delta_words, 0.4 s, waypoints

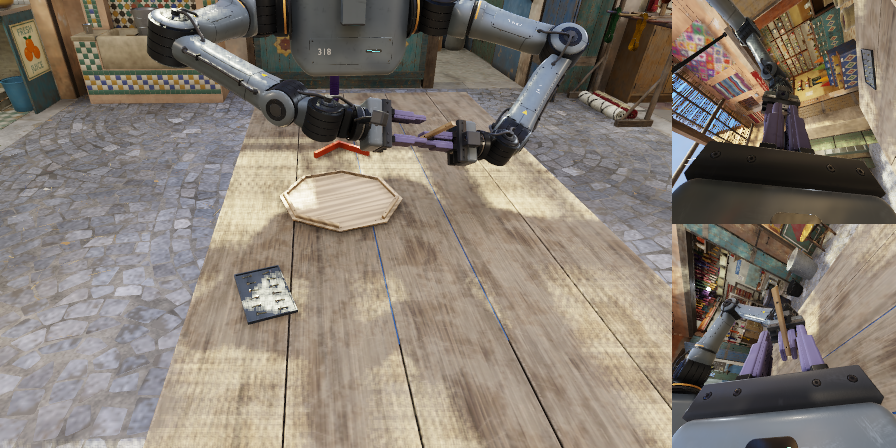R 171 325 868, 93 21 29, 1 79 -61, 36. L 202 368 927, -93 -21 -30, 2 79 -62, 9. Base. Camera 595, 0 54 84, 100 -1 0

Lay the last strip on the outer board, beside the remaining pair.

R right 33 down 4 away 10 tipaway 0 L right 0 close 9 B500500500
